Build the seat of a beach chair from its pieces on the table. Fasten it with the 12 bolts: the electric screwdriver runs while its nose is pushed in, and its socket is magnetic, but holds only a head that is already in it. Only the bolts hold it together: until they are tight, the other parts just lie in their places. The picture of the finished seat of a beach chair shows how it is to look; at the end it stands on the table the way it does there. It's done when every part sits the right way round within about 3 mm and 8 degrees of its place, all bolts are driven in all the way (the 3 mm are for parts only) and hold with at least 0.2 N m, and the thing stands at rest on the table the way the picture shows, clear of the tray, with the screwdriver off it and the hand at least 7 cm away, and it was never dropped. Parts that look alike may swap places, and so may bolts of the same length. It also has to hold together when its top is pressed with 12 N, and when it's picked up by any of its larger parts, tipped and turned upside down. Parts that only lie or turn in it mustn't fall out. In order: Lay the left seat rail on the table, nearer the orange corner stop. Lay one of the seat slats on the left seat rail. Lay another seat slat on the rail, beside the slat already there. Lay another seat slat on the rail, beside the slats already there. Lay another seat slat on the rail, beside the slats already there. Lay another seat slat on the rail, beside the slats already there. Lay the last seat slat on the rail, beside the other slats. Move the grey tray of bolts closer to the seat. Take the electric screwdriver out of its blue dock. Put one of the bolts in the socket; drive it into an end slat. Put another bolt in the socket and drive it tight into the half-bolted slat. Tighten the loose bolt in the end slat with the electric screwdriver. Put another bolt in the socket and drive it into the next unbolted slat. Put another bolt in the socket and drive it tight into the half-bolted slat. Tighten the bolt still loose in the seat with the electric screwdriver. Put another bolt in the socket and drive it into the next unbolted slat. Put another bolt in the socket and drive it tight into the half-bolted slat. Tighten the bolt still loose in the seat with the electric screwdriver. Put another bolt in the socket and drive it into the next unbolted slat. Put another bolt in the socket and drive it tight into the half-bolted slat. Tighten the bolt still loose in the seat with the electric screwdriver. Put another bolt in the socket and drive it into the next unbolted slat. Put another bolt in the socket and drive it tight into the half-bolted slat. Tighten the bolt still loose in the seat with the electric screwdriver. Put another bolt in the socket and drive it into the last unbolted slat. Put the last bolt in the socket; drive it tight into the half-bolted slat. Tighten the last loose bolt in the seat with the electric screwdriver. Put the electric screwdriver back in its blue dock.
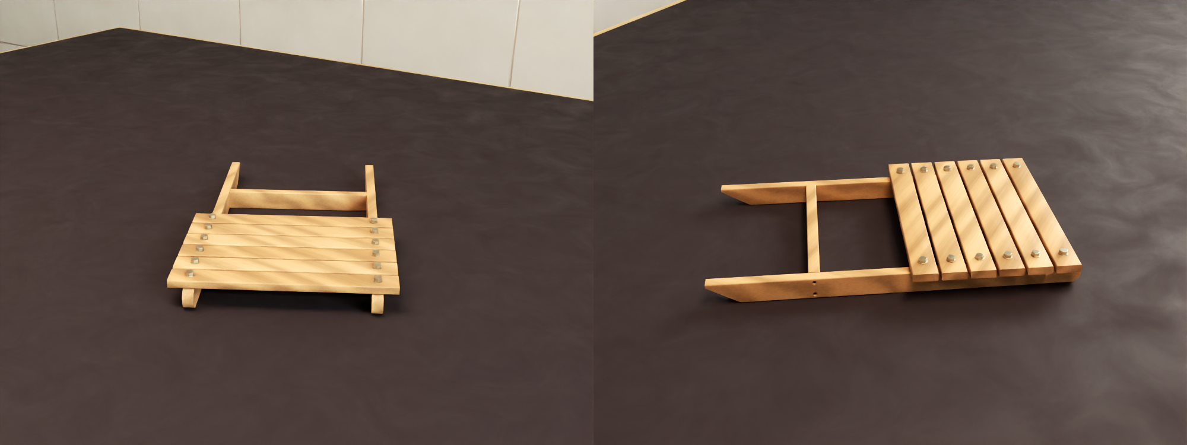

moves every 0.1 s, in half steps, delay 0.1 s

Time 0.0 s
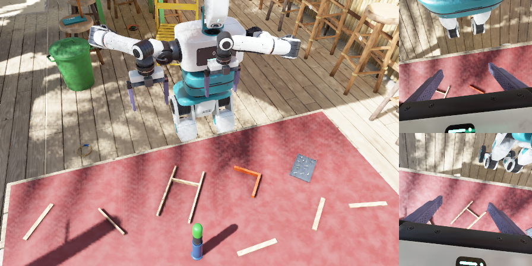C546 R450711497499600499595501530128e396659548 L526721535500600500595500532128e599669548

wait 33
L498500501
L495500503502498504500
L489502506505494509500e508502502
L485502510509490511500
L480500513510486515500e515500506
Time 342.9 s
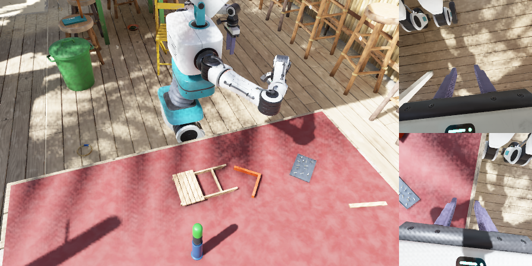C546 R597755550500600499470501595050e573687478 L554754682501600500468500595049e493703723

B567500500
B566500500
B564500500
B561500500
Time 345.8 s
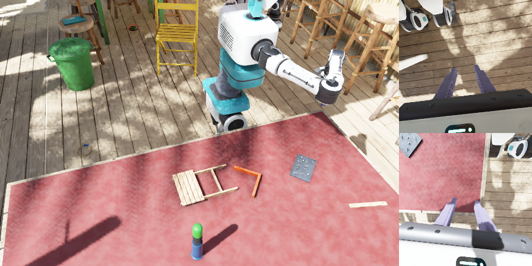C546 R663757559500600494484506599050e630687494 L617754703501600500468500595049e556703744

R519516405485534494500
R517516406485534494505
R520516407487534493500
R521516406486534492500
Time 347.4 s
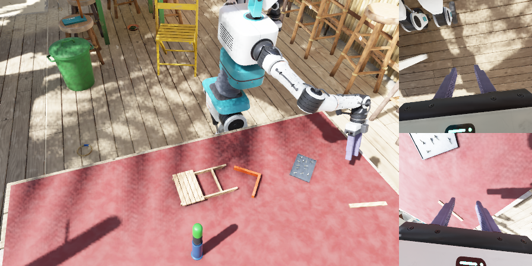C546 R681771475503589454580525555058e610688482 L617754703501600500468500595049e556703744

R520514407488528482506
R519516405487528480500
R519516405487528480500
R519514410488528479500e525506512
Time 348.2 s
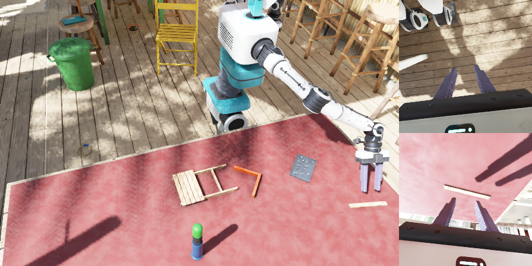C546 R690777434504578438599504512054e619692487 L617754703501600500468500595049e555702744

R505502484
R502500495499502498497
hold
hold
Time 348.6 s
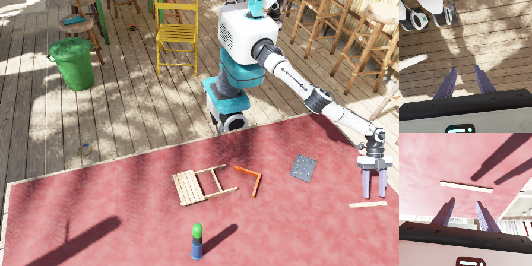C546 R691777429504577436600500507059e621694488 L617754703501600500468500595049e555702744

hold
hold
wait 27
R500506496
R499514487
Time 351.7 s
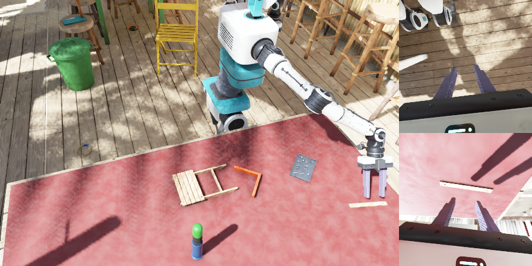C546 R691778429504577436600500507056e621694488 L617754703501600500468500595049e556702744

R500524475498498501500
R500534463
R499540464
R499542473499500498500
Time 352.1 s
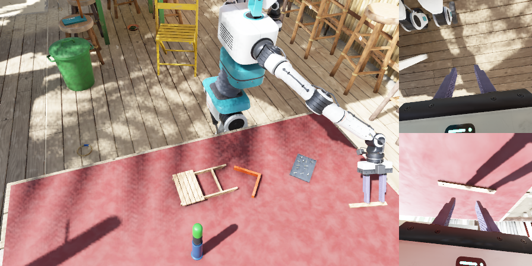C546 R691783424504576436600500507056e624697491 L617754703501600500468500595049e555702744

R499536487
R499526498
R500518509
R498510517
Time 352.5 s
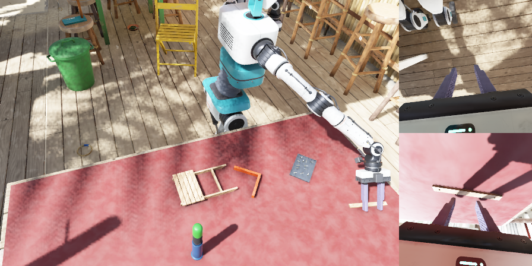C546 R691791420505576435600500507056e628704495 L617754703501600500468500595049e555702744

R497504524
R498502529
R500502537
R497502545
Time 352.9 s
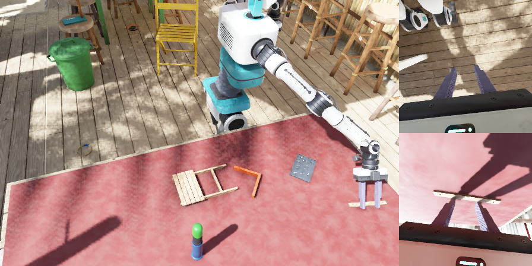C546 R690791425505576435600500507056e626702493 L617754703501600500468500595049e556702744

R497504549
R497502549
R498504551
R496502550
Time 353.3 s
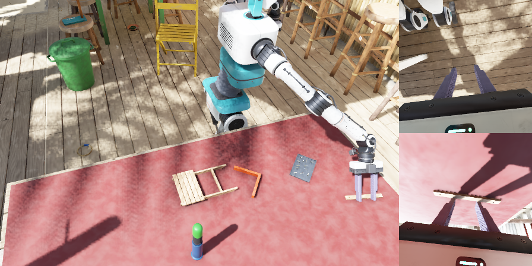C546 R689791435505575435600499507056e623699491 L617754703501600500468500595049e556702744

R496500550
R497502549
R497502548
R497502548
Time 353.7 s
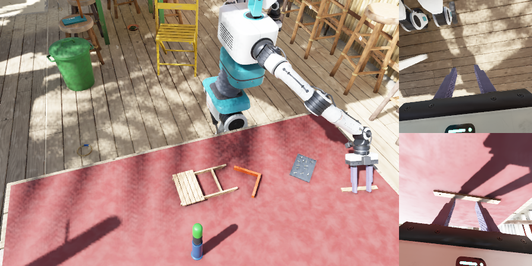C546 R688791445505575435600500508056e622698490 L617754703501600500468500595049e556702744

R498504542
R498504533
R498504526
R499504519
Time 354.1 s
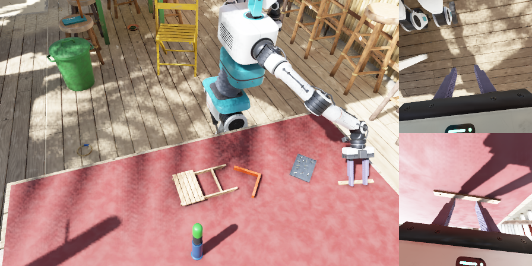C546 R688791454505575434600499507056e622698490 L617754703501600500468500595049e556702744

hold
R500504504503498501500
hold
hold
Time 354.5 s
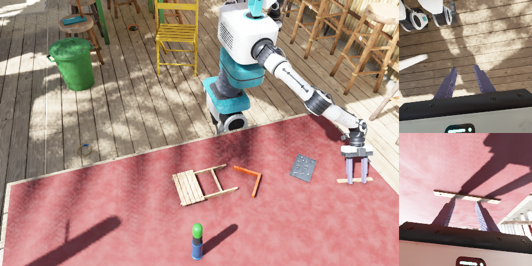C546 R687791456505576435600499507056e622697489 L617754703501600500468500595049e556702744

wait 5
R501500502
R502490499
R501476497
R498458496502498504500
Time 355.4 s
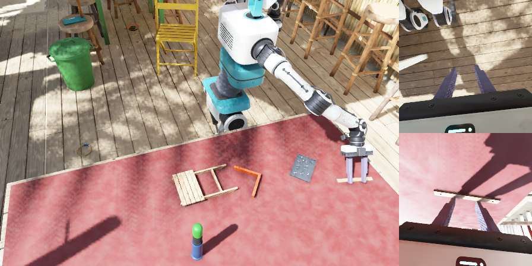C546 R688790457506576435600499508056e622697489 L617754703501600500468500595049e555702744

R494454515504492507500
R489460538508484514500
R485468561511476519503
R482476579513470523500
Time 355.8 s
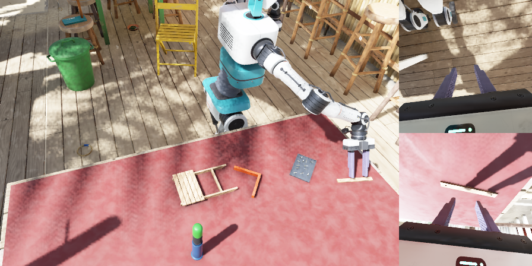C546 R686782461506579438599505515056e618693486 L617754703501600500468500595049e556702744

R479480589514468525500
R478480592514466525496
R480480593515464524500
R479480594515464524500
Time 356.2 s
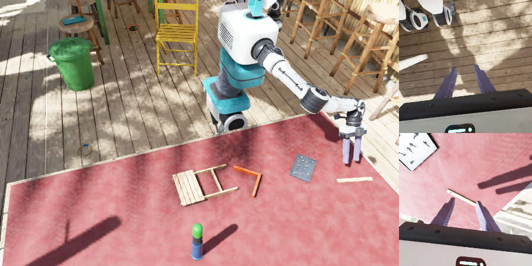C546 R682776480506585447590519540059e615690484 L617754703501600500468500595049e556702744

R480480596515464524505
R482480596516462521500
R481480595515462519500e513494507
R480478593515462519500 Le500500500
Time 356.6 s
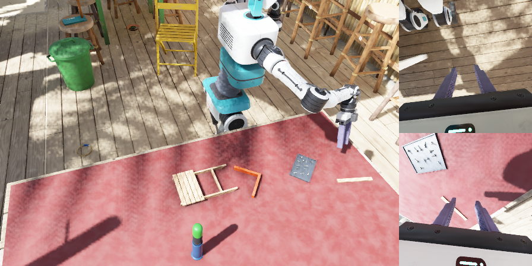C546 R677772501504591459570527566054e615690485 L617754703501600500468500595049e556702744

R480478593516460516500e516498507
R479480594517460514500
R480480596517460514503
R481480595517460514500
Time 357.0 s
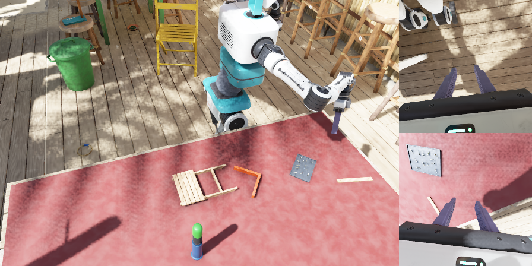C546 R672767522504595470544525586054e618689486 L617753703501600500468500595049e555701744

R483476594516460512500e529498516
R480476596516460509500 Le503508501
R480476596516460509494e532500521
R479478594516458509500 Le500502500
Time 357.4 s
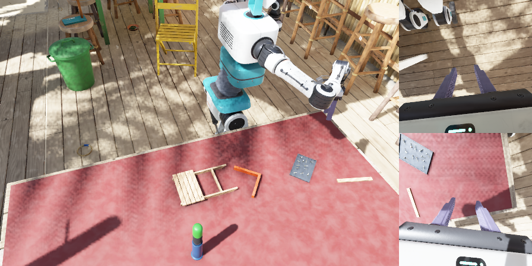C546 R667762543503598483512517598057e625690490 L617754703501600500468500595049e555702744

R482478592516460505500e535496526
R482480588515462503504
R486480574514468504500
R489490550509478504500
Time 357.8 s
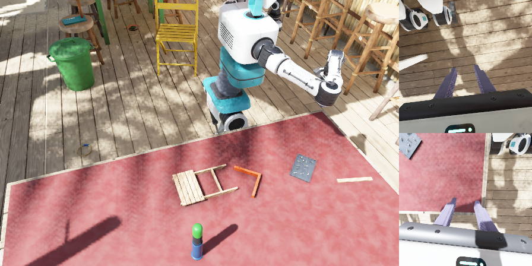C546 R662757564502600495481505598051e632690496 L617753703501600500468500595049e555702744

R495494528507488501500
R497498511
R498500501500500500503
R500500500500500500503
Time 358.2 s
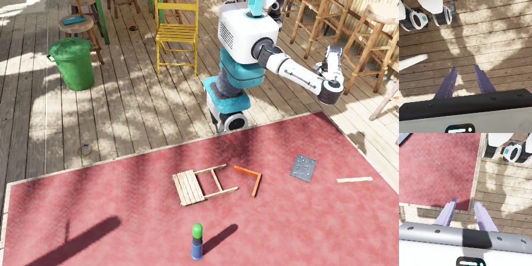C546 R660755571501600500470500595051e635690499 L617754703501600500468500595049e555702744

R500500500500500500497
R500500500
hold
hold
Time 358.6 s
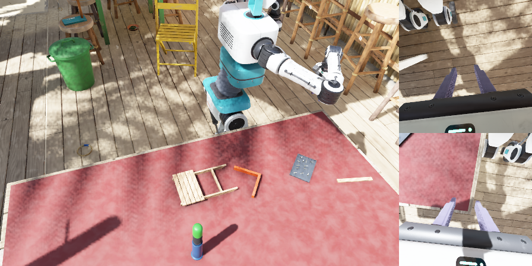C546 R660755571501600500470500595051e635690499 L617754703501600500468500595049e555702744

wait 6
B500500503
R504500507500498500500 L493500504500498500500 B500500511
R507500517500496500500 L485500510500496500500 B500500518
R506500519500494500500 L484500513500496500500 B500500516
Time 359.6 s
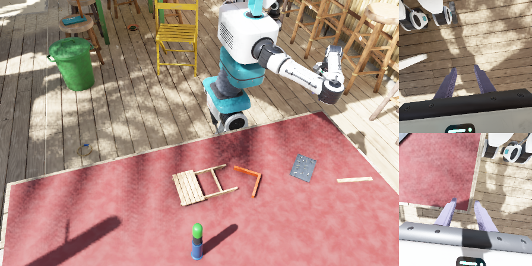C546 R661755573501600500468500595050e637691501 L615754704501600500466500594049e553701744

R500500504500498500500 L496500502 B504500507
R495500487500504500500 L511500491500502500500 B516500500
R497502481 L519500489500504500500 B529500498
R501504490500502500500 L515504494 B533500499
